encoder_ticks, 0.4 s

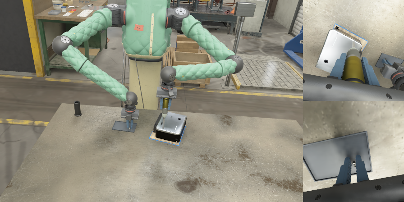R joints 83 26 -123 103 -107 57 -92, 655 -45 16, 0 0 -100, 7 100 0, 12. L joints 66 43 -73 107 72 -94 60, 746 167 238, 0 0 -100, 0 -100 0, 33. Torso joints 798. Base. Camera 2036 102 1041, -86 -1 -51, -4 100 5
2997,2347,652,3225,831,2702,1006,12,2796,2535,1215,3264,2871,974,2736,33,798,0,0,2048

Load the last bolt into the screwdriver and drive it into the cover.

3007,2350,651,3230,835,2702,1005,17,2796,2535,1214,3264,2871,973,2736,0,800,0,0,2048
